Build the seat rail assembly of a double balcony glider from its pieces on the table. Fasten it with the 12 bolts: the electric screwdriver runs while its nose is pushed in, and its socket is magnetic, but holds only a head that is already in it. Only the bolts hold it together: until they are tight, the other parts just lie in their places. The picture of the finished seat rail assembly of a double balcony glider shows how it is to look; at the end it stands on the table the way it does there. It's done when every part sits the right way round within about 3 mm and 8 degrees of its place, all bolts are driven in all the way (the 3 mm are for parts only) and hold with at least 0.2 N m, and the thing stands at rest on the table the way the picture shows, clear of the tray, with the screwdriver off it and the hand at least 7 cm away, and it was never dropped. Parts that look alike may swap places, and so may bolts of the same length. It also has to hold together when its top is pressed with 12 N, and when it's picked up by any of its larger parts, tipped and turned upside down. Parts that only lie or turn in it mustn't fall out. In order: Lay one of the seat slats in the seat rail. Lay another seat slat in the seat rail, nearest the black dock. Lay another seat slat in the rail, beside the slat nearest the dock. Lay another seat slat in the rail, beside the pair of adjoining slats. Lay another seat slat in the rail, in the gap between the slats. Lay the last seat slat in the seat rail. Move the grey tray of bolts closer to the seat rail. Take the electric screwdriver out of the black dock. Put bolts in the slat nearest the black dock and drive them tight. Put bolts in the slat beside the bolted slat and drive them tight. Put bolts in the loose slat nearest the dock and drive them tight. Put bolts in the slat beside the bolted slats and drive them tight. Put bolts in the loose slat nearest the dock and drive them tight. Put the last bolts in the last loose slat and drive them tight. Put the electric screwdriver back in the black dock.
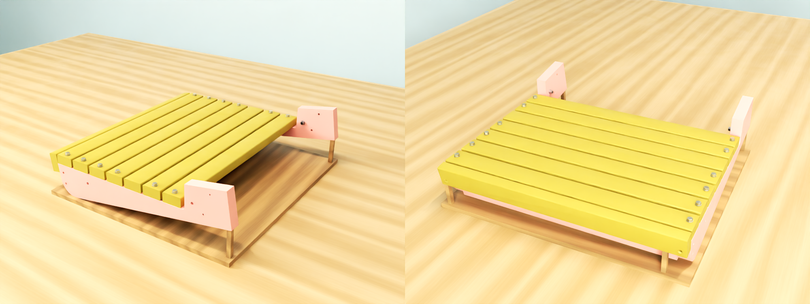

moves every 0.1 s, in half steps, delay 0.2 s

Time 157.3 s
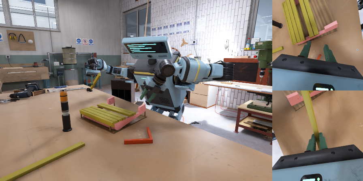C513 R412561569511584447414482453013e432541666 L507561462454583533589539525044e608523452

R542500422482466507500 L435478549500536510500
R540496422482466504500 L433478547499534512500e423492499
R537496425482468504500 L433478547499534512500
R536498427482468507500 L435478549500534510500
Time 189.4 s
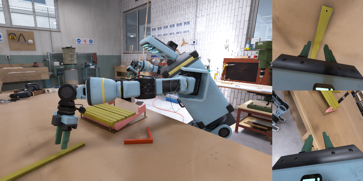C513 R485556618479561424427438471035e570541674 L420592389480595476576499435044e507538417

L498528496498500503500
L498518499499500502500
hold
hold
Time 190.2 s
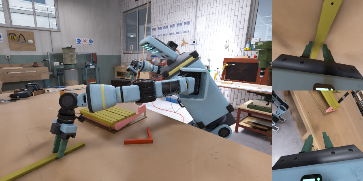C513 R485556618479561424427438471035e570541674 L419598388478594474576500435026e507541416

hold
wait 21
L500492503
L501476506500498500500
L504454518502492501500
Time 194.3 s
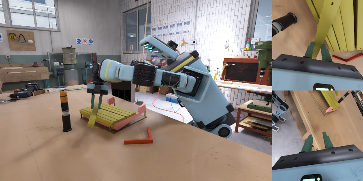C513 R485555618479561424427438471035e570541674 L445572455492593464596516521026e505522422

L535500595498464506500e477472563
L536500591496464505500
L534504597496464505500e477476576
L530512599498464506500e480476583
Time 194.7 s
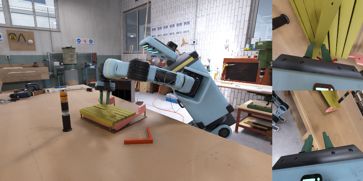C513 R485556618479561424427439471035e570542674 L453572476499592461587520546026e500519436

L529514598498464506500
L531518587498466503500
L530518573498472503500
L523522553498480503500
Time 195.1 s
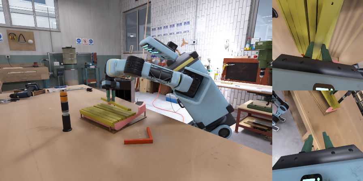C513 R485556618479561424427439471035e570542674 L460575497506592460570524567026e495517453

L513524533497488500500
L505520516500492500500
L501510506500498500500
hold
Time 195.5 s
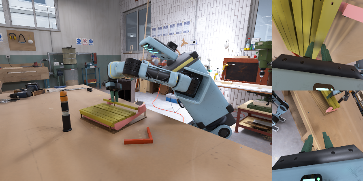C513 R485556618479561424427439471035e570542674 L463580505510591460562526574026e493519460

hold
hold
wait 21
L506500502
L513500503500498497500
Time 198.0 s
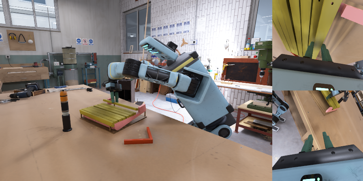C513 R485556618479561424427438471035e570542674 L463580505509591460562526574026e493519460

L513500503
hold
hold
hold
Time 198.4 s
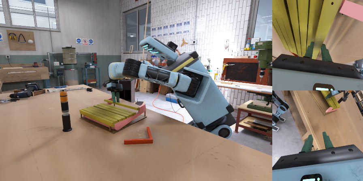C513 R485556618479561424427438471035e570542674 L465581506511591460562525574026e493519460

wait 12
L500502500499502502500
L500504500
L502506501
L502508501
L502506501
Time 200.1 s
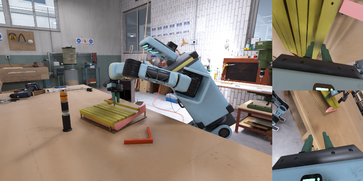C513 R485556618479561424427438471035e570542674 L465581506510591459562526574026e493520460

L500506500
L500508500
L501508498
L503506500e502496501
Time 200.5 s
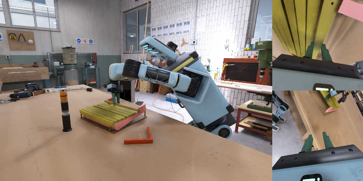C513 R485556618479561424427438471035e570542674 L465583506510591459563526573026e493521460

Re502494501 L503506500
L502504501
L500504500
L500506500
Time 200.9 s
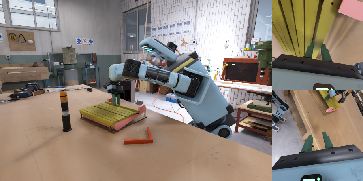C513 R485555618479561424427438471035e570541674 L466584506510591459563526573026e493520460

L500504500
L500500500
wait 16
L497500498
L494500498
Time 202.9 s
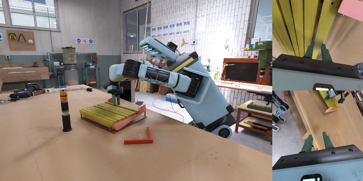C513 R485556618479561424427438471035e570541674 L466585506510591459563526573026e493521460

hold
L499500502500500500515
L500500500500500500507
hold
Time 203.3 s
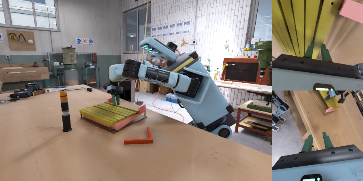C513 R485556618479561424427438471035e570541674 L465585506510591459562526574026e493521460

hold
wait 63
L500496500
L500484500
L502472494502500501540
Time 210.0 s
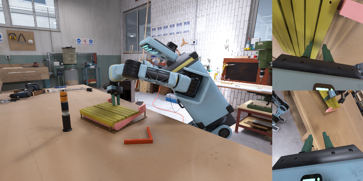C513 R485556618479561424427438471035e570541674 L465585505510591459562526574033e493521460

L509468472503500502540
L517470448506500505540
L523474427510498510540
L527480412510498513540
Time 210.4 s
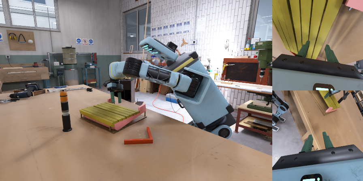C513 R485556618479561424427438471035e570541674 L467579500508592462562526574067e495517452

L527482405511498511529
L527484405511496511500e558494385
L529486403511496511500
L529490403511498511500
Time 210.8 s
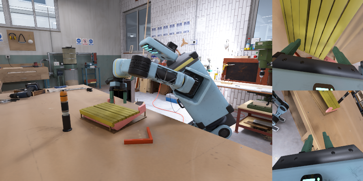C513 R485555618479561424427438471035e570541674 L473574480499595470558525578110e506515427

L525496405511498511500
L522498409510498513500
L523500407510498513500e587556413
L526500404513498513500
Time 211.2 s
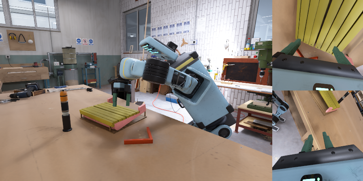C513 R485556618479561424427438471035e570541674 L479573459491597479555523581110e523520404

L527500402511496511500
L529498403510496513500
L533500404510498513500
L536502404511498511500
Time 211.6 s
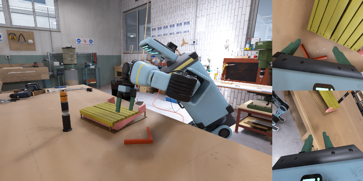C513 R485555618479561424427438471035e570542674 L484573438481597487551521584110e545534389

L535504401511498511500e621550477
Re500496500 L533504397510498513500
L529504399510498513500e607536499
Re497508500 L528506401511496511500
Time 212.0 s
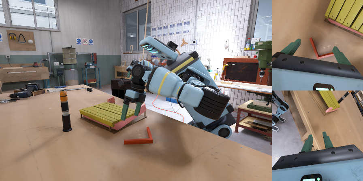C513 R485555618479561424427438471035e570541674 L492573416472596496548518586110e571547383

L527500402512496514500e585524510
L529504406513498513500e579512512
L531500403510498513500
L533502402510496513500
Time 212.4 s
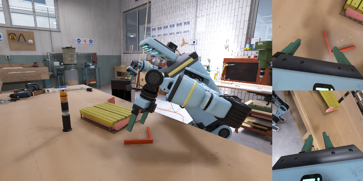C513 R485555618479561424427438471035e570541674 L499574395463593504545514588110e590553386

L529504403512498514500
L529508403513498513500e527520511
L533512404511496511500
L535512406510496513500
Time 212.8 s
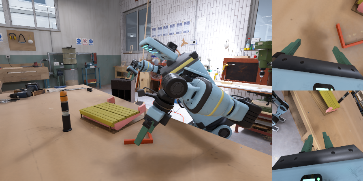C513 R485556618479561424427438471035e570542674 L506575373454588512542510590110e599556388

L530512405510498513500
L525514405510498513500
L523514407510498513500
L527518409511498511500
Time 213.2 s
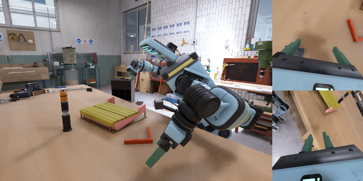C513 R485555618479561424427438471035e570542674 L513578353445582518540506592110e599557389

L527522415510498510500
L525526421510496510500e460480487
Re500496500 L520530435508496509500
L514530445505498506500
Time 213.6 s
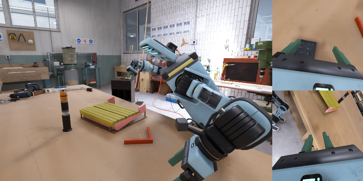C513 R485556618479561424427438471035e569543674 L519583334438575524538501593110e592554386

L511532453504500505500
L509536469503498502500
L505532484502498501500
L503520492
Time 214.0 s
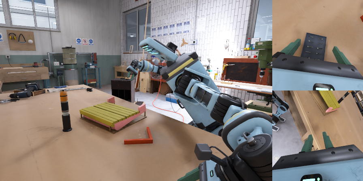C513 R485556618479561424427439471035e570542674 L521590324435571527537499593110e579551384

hold
hold
hold
hold
hold
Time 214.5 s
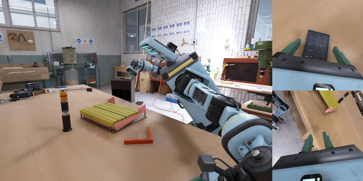C513 R485556618479561424427438471035e570542674 L522592323434571526537499593110e576552384

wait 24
L500504500
L500514500e502498501
L500524500
L502526501
L500522503499500502500
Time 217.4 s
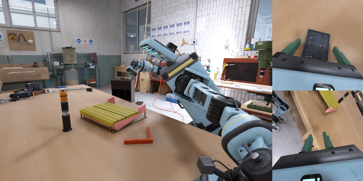C513 R485556618479561424427439471035e570542674 L522595323435571526537499593110e576552384

L502516501
L500510500e496494499
hold
hold
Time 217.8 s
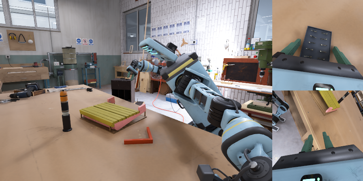C513 R485555618479561424427439471035e570541674 L522599324434570526537500593110e577553384

hold
L502500501500500500460
L502500501500500500460
L500500500500500500460
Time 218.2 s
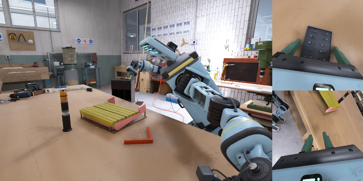C513 R485556618479561424427439471035e570541674 L522599324434570526537500593110e577552384

L500500500500500500460
L500500500500500500490
L500500500500500500490
L500500500500502500490
hold
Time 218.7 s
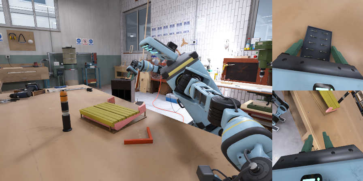C513 R485556618479561424427438471035e570541674 L522599324434570526537500593096e577552384

hold
hold
hold
hold
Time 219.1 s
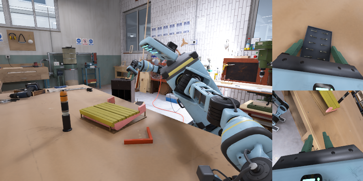C513 R485556618479561424427438471035e570541674 L522599324434570526537500593096e576552384

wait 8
L499494502500500500500
L498478503
L491462511500498500500
L485446526502496501500
L482444534500494503500
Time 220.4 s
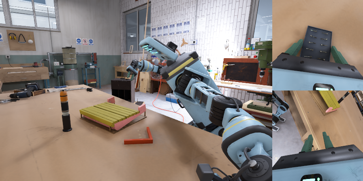C513 R485555617479561424427439471035e570541674 L521596325435571526536500593096e581551384

L477450540500492503500
L467458553500488503500e562502515
Re498506499 L460464565500486503500
L455468579500484503500
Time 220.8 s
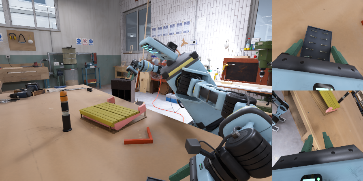C513 R485555617479561424427439471035e570540674 L515586333433571520529500596096e595550386

L455472589502482501500
L452476592502482501500
L452488592502482501500
L448494591502482501500
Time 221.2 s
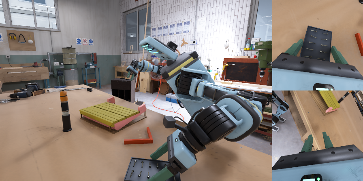C513 R485555618479561424427439471035e570542674 L505581351430571511515500599096e606547390

L445496589502482501500e497472498
L444494586500482500500
L447494583500482500500
L448498584502482501500e463476489
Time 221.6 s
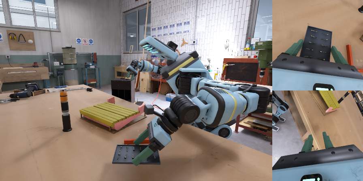C513 R485555618479561424427438471035e570541674 L493581370429571500501500600096e606540390

L446502590500482503500
L451506591502482501500
L456504584502484501500e439512484
Re502496501 L464502566502486501500
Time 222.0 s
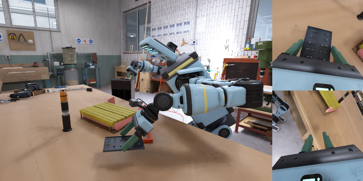C513 R485556618479561424427439471035e570542674 L481583389430571490487500599096e596536387

L471498548500490503500
L486496525
L497496510
hold
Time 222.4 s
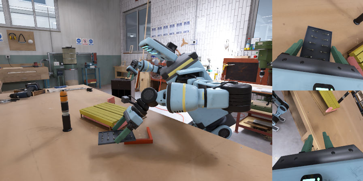C513 R485556618479561424427439471035e570542674 L475584400430570485479500598096e586539384

hold
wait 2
B500499502
B501496505
B502493510
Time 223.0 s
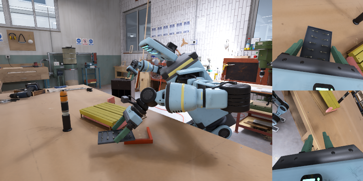C513 R485556617479561424427439471035e569542674 L475584400431570485479500598096e586539384

L500494503 B503490515
L500494503499498502500 B504487520
L502496501 B504483524
B505480528
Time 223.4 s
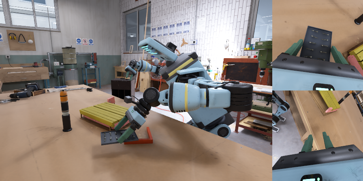C513 R480555616483561423428439467035e562542677 L480584398431570482474500597096e591539388

B506478533
B507475537
B508473540
B509470543
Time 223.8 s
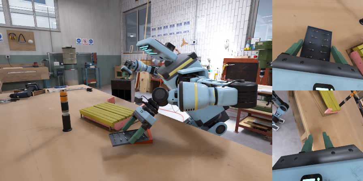C513 R471555614490561422432439461035e547542682 L491584397433570475465500594096e603539397

B509468546
B510467550
B511465552
B511464554
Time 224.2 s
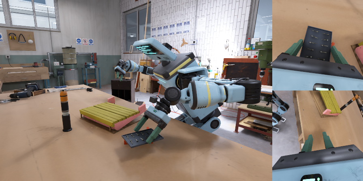C513 R457555609501561421438439452035e523542686 L507584397437570466452500588096e618539413

B511463555
B512462556
B512462556
B512461557
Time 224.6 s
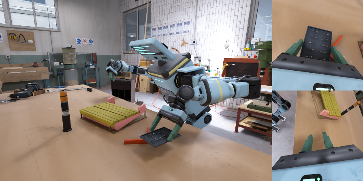C513 R442555600514561422447439442035e494542687 L527584399444570456438500579096e633539433

B512461557
L502494501 B512462557
B511463555
B511464554
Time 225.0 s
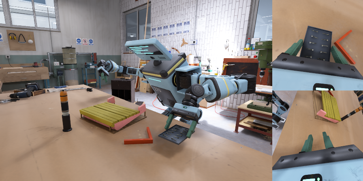C513 R427556588528561426458439433035e463542683 L546584405452570447426500567096e645539457

B511464553
B510466551
B509467548
B509469545
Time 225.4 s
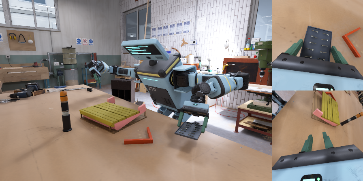C513 R416556575539561431469439428035e437542675 L563584414462570440416500554096e652539481

B508472542
B508474539
B507476535
B506479531
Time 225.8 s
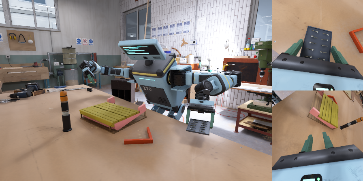C513 R409556564548561437478439424035e416542665 L575584422470570436410500543096e655539501

B505482526
B504485522
B503488518
B502491514
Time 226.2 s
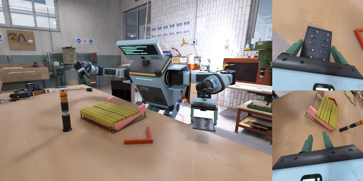C513 R405556556553561441485439423035e404542657 L582584429475570433406500535096e656539514

B501494508
B501498503
hold
hold
